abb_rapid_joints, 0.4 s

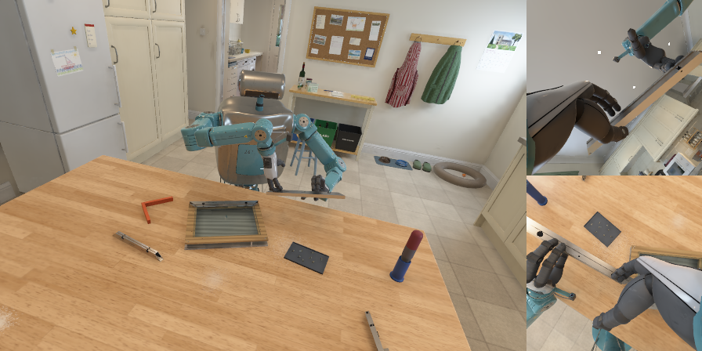R joints 112 20 -76 81 103 -91 104, 536 7 982, -47 62 -63, 61 -29 -74, 83, tips 15 -1 124, 24 95 126, 6 100 125. L joints 48 42 -51 101 -121 -37 155, 629 124 956, 88 -48 3, 12 17 -98, 32, tips 15 -24 124, 24 -70 125, 7 -71 125. Torso joints 159. Base. Camera 1419 -347 1501, -83 27 -48, 25 96 10
T_ROB_R: MoveAbsJ [112.2,19.9,-75.7,81.3,102.7,-91.2,104.0], vmax, fine, tool0;
T_ROB_R: g_MoveTo 83.3;
T_ROB_R: Set_thumb [14.7,-0.9,124.5];
T_ROB_R: Set_index [24.0,94.7,125.8];
T_ROB_R: Set_middle [6.3,100.2,125.5];
T_ROB_L: MoveAbsJ [48.2,41.9,-50.5,100.8,-121.4,-36.7,155.4], vmax, fine, tool0;
T_ROB_L: g_MoveTo 32.0;
T_ROB_L: Set_thumb [15.4,-23.5,124.5];
T_ROB_L: Set_index [23.8,-70.4,125.1];
T_ROB_L: Set_middle [6.7,-70.7,124.9];
Set_torso [159.5];
Set_base [0.0,0.0,0.0];

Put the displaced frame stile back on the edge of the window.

T_ROB_R: MoveAbsJ [112.2,20.0,-75.7,81.4,102.7,-91.1,104.0], vmax, fine, tool0;
T_ROB_R: g_MoveTo 82.9;
T_ROB_R: Set_thumb [14.8,-0.9,124.5];
T_ROB_R: Set_index [23.5,94.1,125.4];
T_ROB_R: Set_middle [7.4,99.3,125.5];
T_ROB_L: MoveAbsJ [48.2,41.9,-50.5,100.8,-121.4,-36.7,155.3], vmax, fine, tool0;
T_ROB_L: g_MoveTo 20.8;
T_ROB_L: Set_thumb [15.5,-30.7,124.5];
T_ROB_L: Set_index [23.8,-65.3,125.1];
T_ROB_L: Set_middle [6.7,-65.0,125.0];
